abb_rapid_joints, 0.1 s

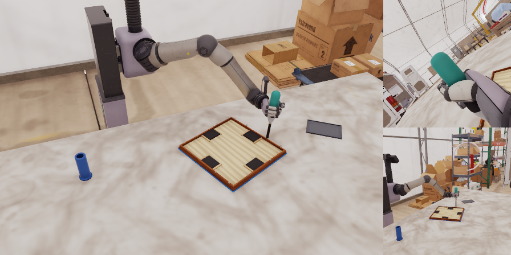R joints 124 38 -13 78 48 79 54, 471 -640 184, 60 -79 9, -80 -59 9, 0, tips 31 49 89, 16 28 65, 5 26 63, -7 23 60. Torso joints 644. Base. Camera -232 -1495 914, 28 74 -61, 94 -35 0
MoveAbsJ [124.3,38.4,-13.3,77.9,48.2,78.7,54.4], vmax, fine, tool0;
g_MoveTo 0.0;
Set_thumb [30.5,49.3,88.6];
Set_index [16.4,27.8,64.5];
Set_middle [5.0,25.8,63.3];
Set_ring [-6.8,22.8,59.6];
Set_torso [643.8];
Set_base [0.0,0.0,0.0];

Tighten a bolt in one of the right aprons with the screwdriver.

MoveAbsJ [123.1,38.6,-12.7,77.0,48.3,78.6,54.8], vmax, fine, tool0;
Set_thumb [28.0,61.3,81.7];
Set_index [16.3,35.9,41.7];
Set_middle [5.0,38.8,46.3];
Set_ring [-7.4,34.7,42.5];
Set_base [0.1,-0.1,0.0];
